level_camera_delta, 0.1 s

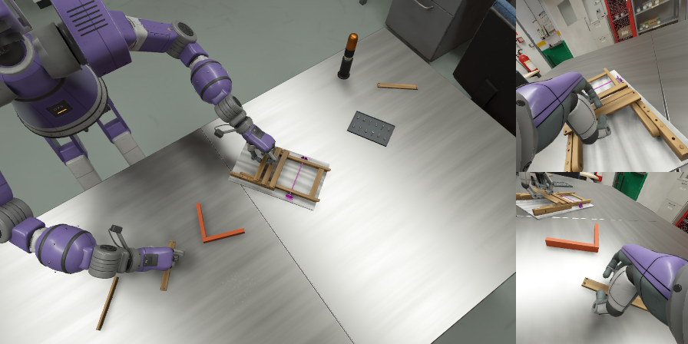R -306 1085 280, 2 94 33, 100 1 -9, 15, tips 17 26 106, 17 68 108, 6 44 74, -10 40 66. L -10 1071 575, 12 95 -30, -89 23 39, 6, tips 18 -32 106, 18 -61 107, 6 -45 63, -11 -44 56. Base. Camera 1100, -3 89 45, 100 3 0

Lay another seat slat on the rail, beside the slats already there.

R500500500500500500501t500500500i500500500m500500500r500500500 L500503500500500500494t500494497i501506497m500500500r500500500 B500500500
